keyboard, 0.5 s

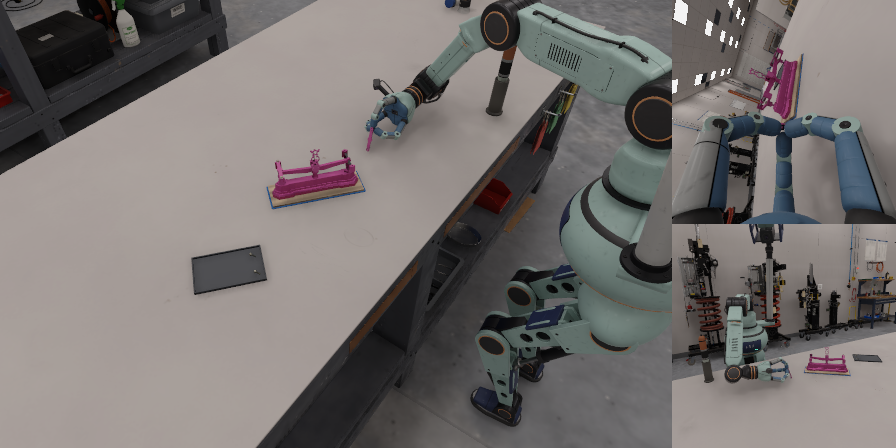R 89 779 1073, -68 11 -73, 12 99 3, 5, tips 0 -12 132, 8 5 131, -8 5 131. Base. Camera 836, 0 73 69, 100 1 0

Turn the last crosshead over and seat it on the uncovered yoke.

> d3 f2 w3 i1 l1 x5 index -1 -1 0 middle 1 0 0
